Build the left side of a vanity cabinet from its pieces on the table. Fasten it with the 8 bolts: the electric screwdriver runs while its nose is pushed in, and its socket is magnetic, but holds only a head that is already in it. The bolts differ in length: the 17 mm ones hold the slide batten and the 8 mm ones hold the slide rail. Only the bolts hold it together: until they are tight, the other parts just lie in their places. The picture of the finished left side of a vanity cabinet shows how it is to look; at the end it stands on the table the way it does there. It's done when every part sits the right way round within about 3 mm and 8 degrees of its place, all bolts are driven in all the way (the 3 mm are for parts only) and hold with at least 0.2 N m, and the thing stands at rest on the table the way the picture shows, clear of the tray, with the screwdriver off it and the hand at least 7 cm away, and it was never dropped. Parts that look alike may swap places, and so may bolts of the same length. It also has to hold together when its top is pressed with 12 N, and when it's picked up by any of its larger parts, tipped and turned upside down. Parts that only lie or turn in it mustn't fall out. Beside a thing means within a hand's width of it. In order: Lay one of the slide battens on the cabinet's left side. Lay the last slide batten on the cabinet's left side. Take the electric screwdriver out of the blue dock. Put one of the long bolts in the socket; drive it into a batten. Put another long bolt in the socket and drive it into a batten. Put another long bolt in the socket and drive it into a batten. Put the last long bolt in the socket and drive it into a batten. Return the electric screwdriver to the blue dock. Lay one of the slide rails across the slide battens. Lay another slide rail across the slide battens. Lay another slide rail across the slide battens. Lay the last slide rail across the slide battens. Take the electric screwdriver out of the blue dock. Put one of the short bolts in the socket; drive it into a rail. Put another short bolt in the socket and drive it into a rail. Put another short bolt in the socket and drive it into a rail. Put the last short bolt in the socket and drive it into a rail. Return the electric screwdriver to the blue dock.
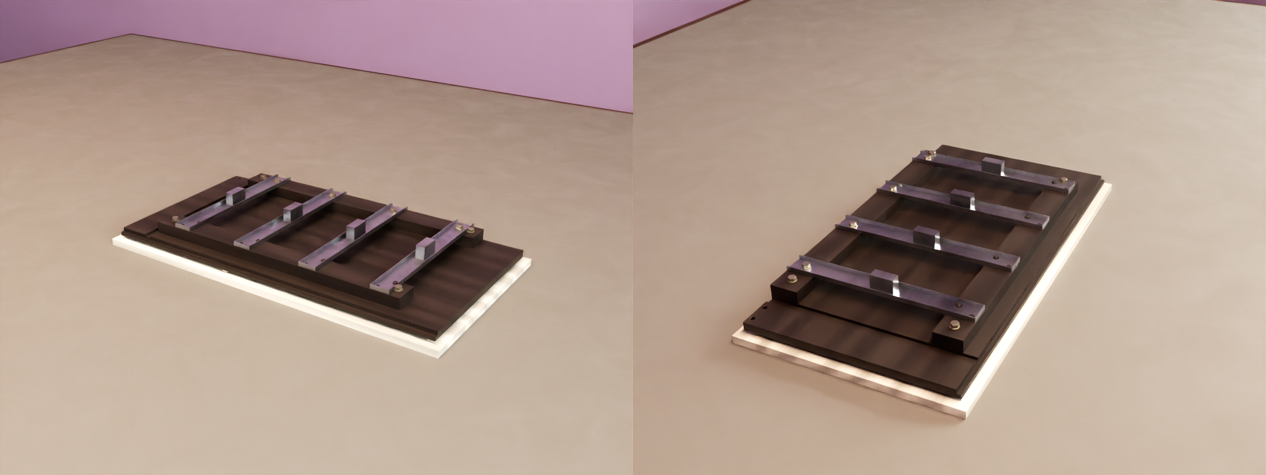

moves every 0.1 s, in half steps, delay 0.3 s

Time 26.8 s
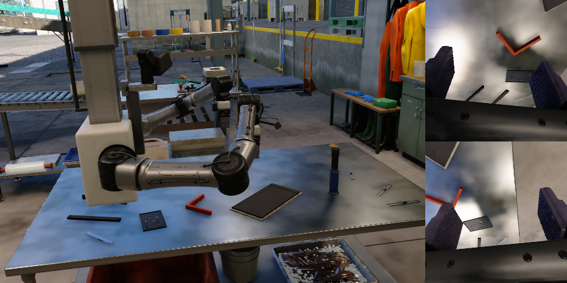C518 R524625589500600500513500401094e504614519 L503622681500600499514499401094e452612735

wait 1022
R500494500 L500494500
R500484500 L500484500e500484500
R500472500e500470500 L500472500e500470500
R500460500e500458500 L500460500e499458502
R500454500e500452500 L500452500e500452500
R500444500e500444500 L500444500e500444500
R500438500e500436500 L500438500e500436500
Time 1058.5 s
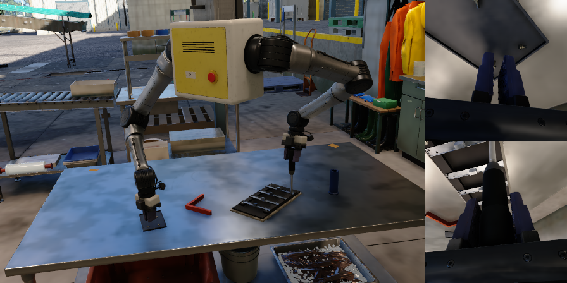C518 R575660658482596481572500431035e627565619 L423699610503600504577500436010e404609675

hold
hold
hold
hold
hold
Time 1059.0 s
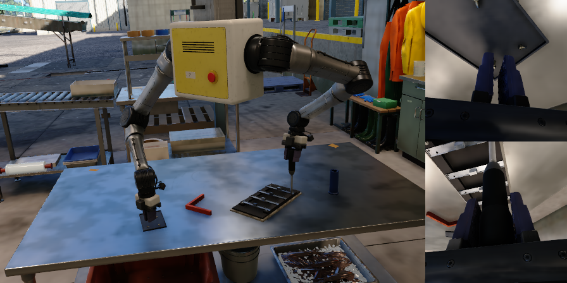C518 R575660658481596481572500430035e627565619 L423699610503600504577500436010e404609675

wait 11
R497502501499500497500
R494500504496498494500
R485500514489494488500
R478502522483492483500
R471506528480494478500
R471506528480498478500
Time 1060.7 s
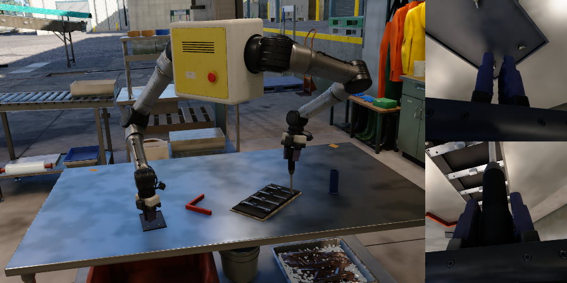C518 R575660659483596479572498431035e626565621 L423699610503600504577500436010e404609675

R472508526480500478500
R474508525482500479500e439512559
R477508524483500481500
R480506521486500485500e453522532
R487500512491500490500
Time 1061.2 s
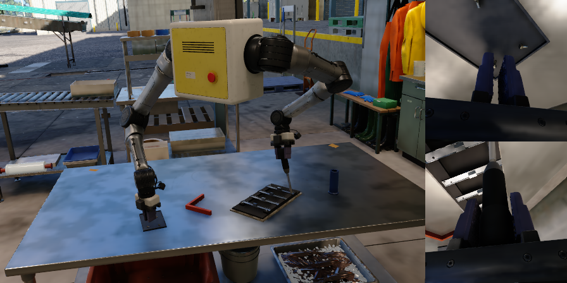C518 R567661666502592461572472437035e613568639 L423699610503600504577500436010e404609675

R494492506496500494500e490512503
R499486504
R498484499
R500488500
hold
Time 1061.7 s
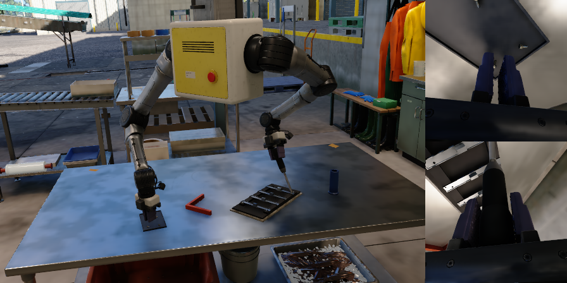C518 R563662670513586451567456441035e603572647 L423699610503600504577500436010e404609675

hold
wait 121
L502504501500502500500
L502510501501506498500
L504516501501508498500
L506520502500510500500
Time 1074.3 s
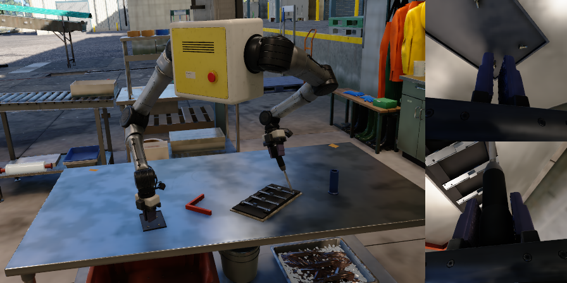C518 R562660670513586451567456440035e603571647 L423699610503600504577500436010e404609675

L506518502500508500500
L504514501500504500500
L500510500
L500508500
L500506500
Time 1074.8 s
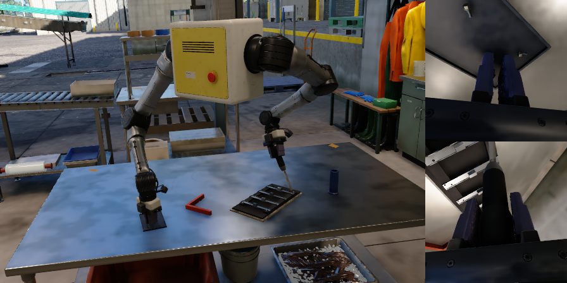C518 R562660670513586451567456440035e603571647 L424703611504600504572500431010e406611674

L500506500
hold
hold
L501500503500500500497
L499500502500500500504
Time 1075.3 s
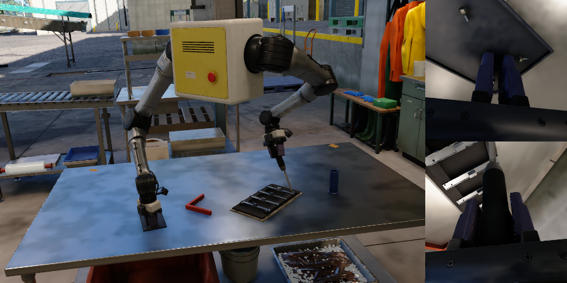C518 R562660670513586451567456440035e603571647 L424705611504600504572500430010e407612674

L500500500
hold
hold
hold
hold
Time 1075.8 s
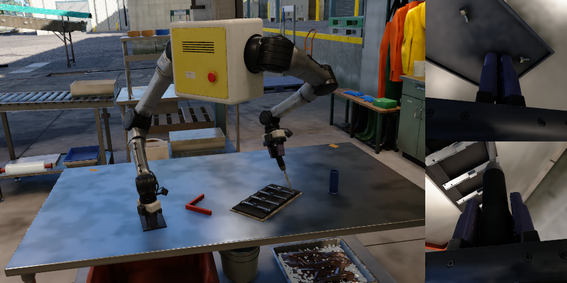C518 R562660670513586451567456440035e603571647 L424705611504600504572500430004e407612674

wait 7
L498500499
hold
L497500497
L497500497
hold
L498502499
hold
L500502500
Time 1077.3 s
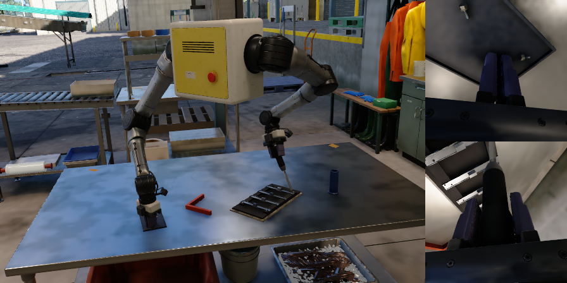C518 R562660670513586451567456440035e603571647 L424705610504600504572500430004e407612673

L500502500500500500497
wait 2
L500502500500502500504
L500502500500502500504
L500502500500500500500
hold
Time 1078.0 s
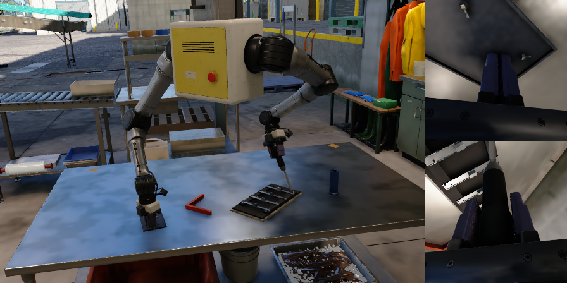C518 R562660670513586451567456440035e603571647 L423705610504600504572500430002e407612673

hold
hold
hold
hold
hold
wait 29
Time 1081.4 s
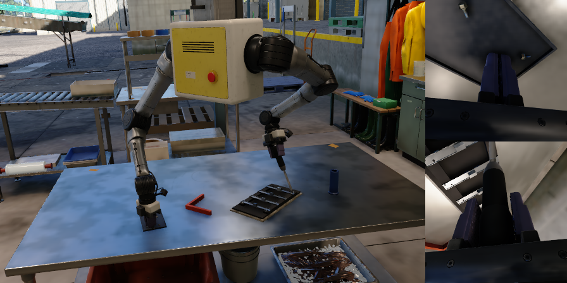C518 R562660670513586451567456440035e603571647 L423705610504600504571500430002e407612673

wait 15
R500496500 L500500500
R500488500 L500496500
R497474503502502501500 L501488503e500498511
R488458509506506502500 L506478506498498499500
R476442515509510505500 L520472515494496500500
R461430520514516507500 L539472527487494502500
R451424525520522509500 L556476541480490502500
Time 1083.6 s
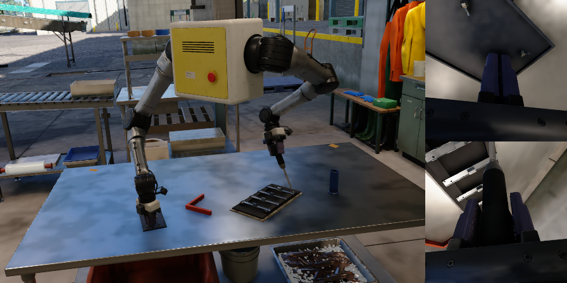C518 R562656670512587452567457439035e604570647 L424703610504600504571499430002e407612674

R448422526521524512500e518460498 L568478549476488502500e517488574
R445420525521524514500 L573480553473488503500
R444418527521526514500 L578480557473486503500
R443420524521526514500 L578480555473486505500e534488573
R443422524518524515500 L576480554473486505500
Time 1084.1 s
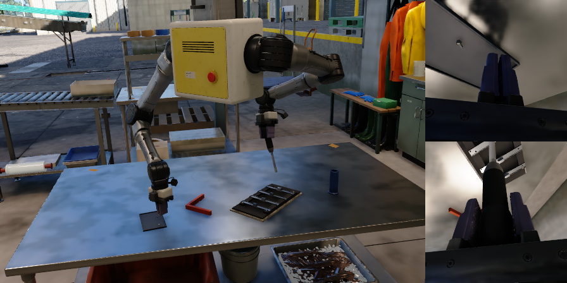C518 R550636676497594467557474422035e609560646 L437696620503599487577490437002e408608688

R449428525516522514500 L576480556473486505500
R459446521512518513500 L574478556474488508500e550486570
R472468513509512510500 L576476556473488510500
R487488508505506504500 L576476556473488510500
L574476556473488510500
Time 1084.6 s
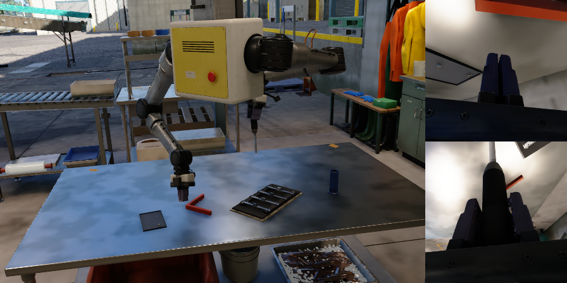C518 R535616683479597486540496408035e611553646 L458691635501593463585480452002e416605707

L574478556473488510500
L576478554473488512500e564478552
R502500501 L576476554473490512500
L574476556473490512500
L574476556474490514500
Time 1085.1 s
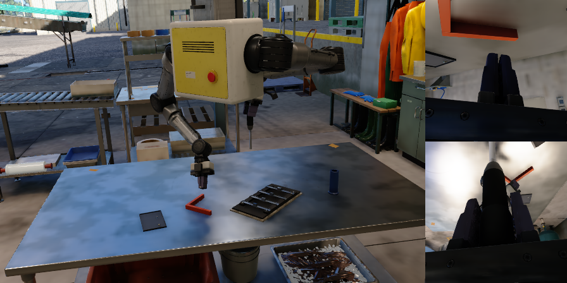C518 R532613684476597490536500407035e611553647 L479684651499581441592478468002e431600724

L576474556474490514500
L578474555472490513500
R500498500 L578474557472492513500
L576474554474492514500
R500498500502502501500 L576474554475492517500
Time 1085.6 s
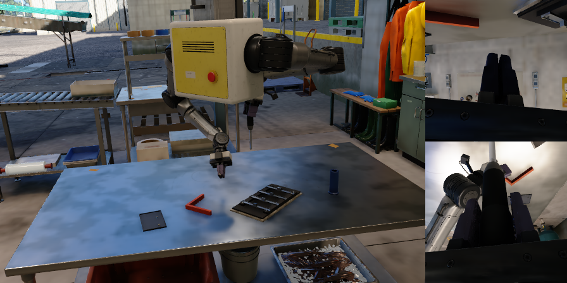C518 R532614684476597490536500407035e611553647 L500677666497563423597483482002e445596732

L576476556475494517500
L574476556476496515500e569508497
L569474552476496515500
L559476538479496512500
L538480511487498508500
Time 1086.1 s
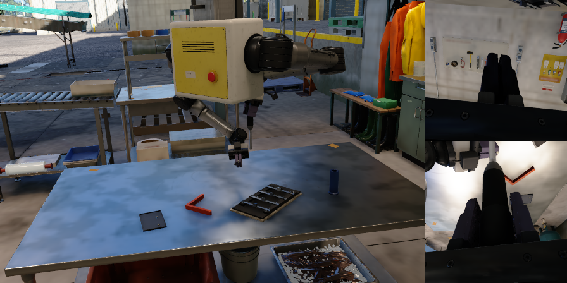C518 R532614684476597491535500406035e611553646 L521670682495542409599493491002e459599732

L520484492494498504500
L507488487
L500494487499500502500
hold
hold
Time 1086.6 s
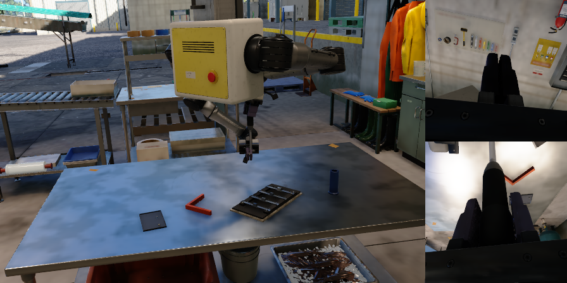C518 R532614684476597491535500406035e611553646 L532665687495528404600500494002e471600730

hold
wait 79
R500500500e499494502
R500502500
R497506501
R494510500
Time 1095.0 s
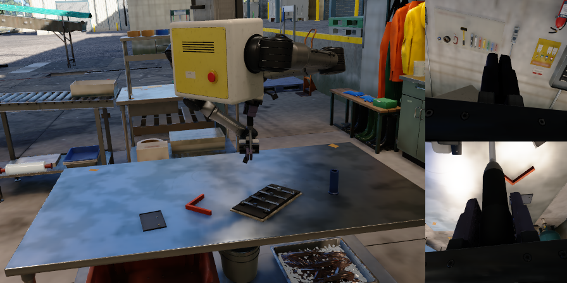C518 R532614684476597491535500406035e611553646 L532664686494528404600501494002e471600730

R494512498
R496512499
R498510499 L500498500
R500508500
R499506502
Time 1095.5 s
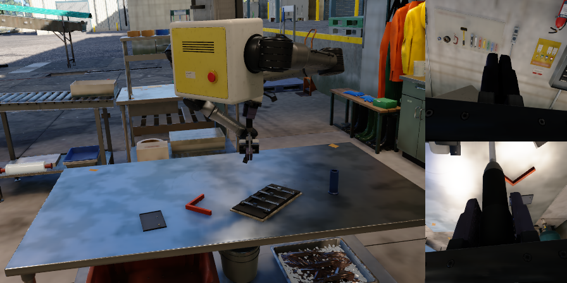C518 R531616684476597491535500406035e610554647 L532664686494528404600501494002e471600730

R499508502
R500510500 L502498501498500499500
R500510500
L503496499496500501500
R502510501 L501494498487500500500
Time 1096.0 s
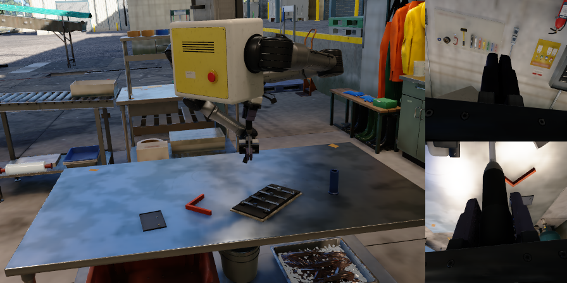C518 R531618684476597491535500406035e610555647 L532665686494529404600501494002e471600730

R502510501500500500500 L501496496481500500500
R500504500 L501496496485500501500
R500498500 L501496498491500501500
L500496500489500500500
R500502500 L499498497480500502500
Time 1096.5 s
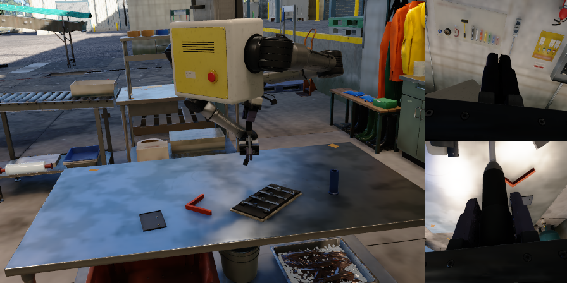C518 R531619684475596490535499406035e610556647 L532665685494520402600500494001e472602728

L499498496478500503500
L499498496480500502500
R500510500
R500514500
L500496500
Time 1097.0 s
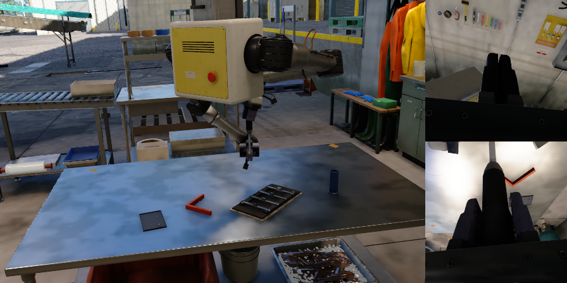C518 R531618684476596490535500406035e610555647 L532665685494507400600501494001e475605724

hold
hold
hold
R500500500
R500496500
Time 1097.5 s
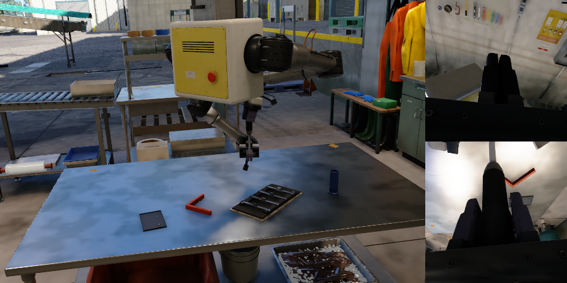C518 R531620684475596490536500407035e610556647 L532665685494504400600501494002e476606723

R501498498
hold
R500502500
hold
hold
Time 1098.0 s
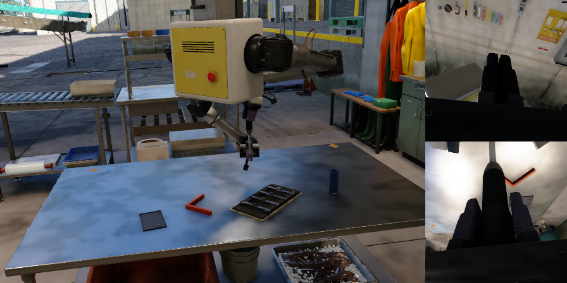C518 R531619684476597491535500406035e610556647 L532664685494504400600501494002e476606723

hold
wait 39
L500500500498500499514
L502500501498500499508
L500498500
hold
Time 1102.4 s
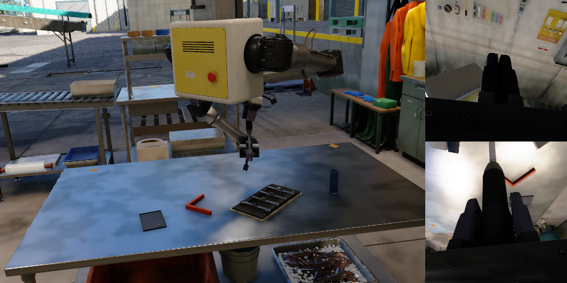C518 R531619684475596491535500406035e610556647 L532664685494504400600501494002e476606723

L499498502
hold
hold
hold
hold
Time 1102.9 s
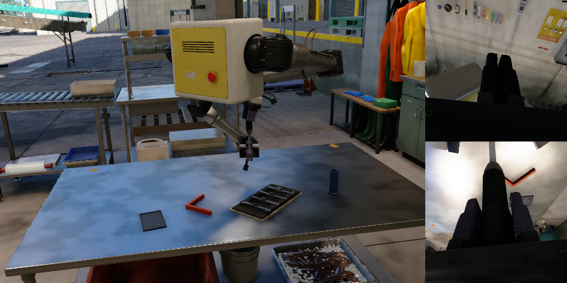C518 R531619684476597491535500406035e610556647 L532665685494504400600500494008e476606723

hold
L501500503
L501502509
L502506520
R500494500 L501510532
R502490501 L501512532504500495500
R505488498500498500500 L501510526507500486500
R510494489500496500500 L499508515508502477500e503492510
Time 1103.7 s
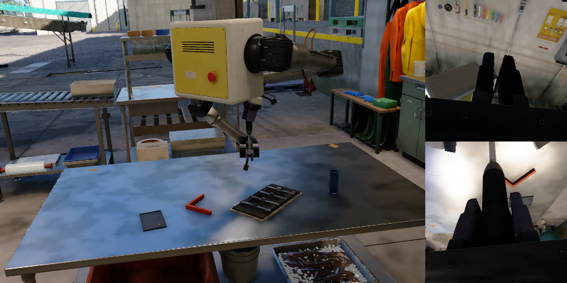C518 R531619684476597491535500406035e610556647 L532665687494503400600500494010e477606722

R521508476500492500500 L496506505510504472500
R535524461500488500500e528502469 L496504499511504468500
R546540448500484500500 L495504496512504466500
R553550440501480498500 L493506495513506464500
R555554439500480500500 L492506493513506464500
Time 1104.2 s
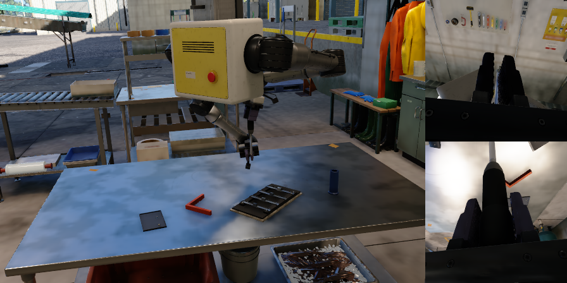C518 R533618681476597490539500408035e612555645 L532667693494510401599485492010e479605724

R557552441500480500500 L489506494514508467500
R554552443498480499500e532510452 L489506494513508469500
R554550443498480499500 L489506494512508466500
R555550441500480500500 L486506491512510466500
R555550441500482500500 L484506490513512469500
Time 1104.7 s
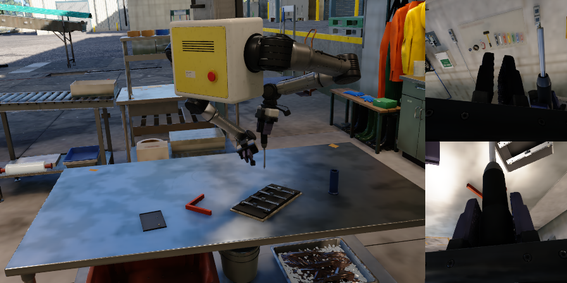C518 R547632666478597487554501416035e622560631 L530669691494524403588455483010e472603726

R551550446498482499500e518508453 L482506490513512469500e478490509
R540546459498486499500 L482506490511514468500
R524540474500492500500 L481508489513514469500
R514532486500496500500 L479508486513514469500
R504522495 L477506486512516470500
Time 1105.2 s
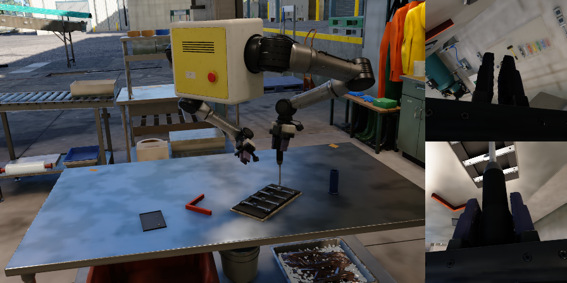C518 R562646650481597482569500427035e629563617 L526670688494538408568434469010e465602729

R502512501 L477508488512518470500
L476508485512518470500
L472508482512518470500
L471508479512518470500
L471510481512520472500
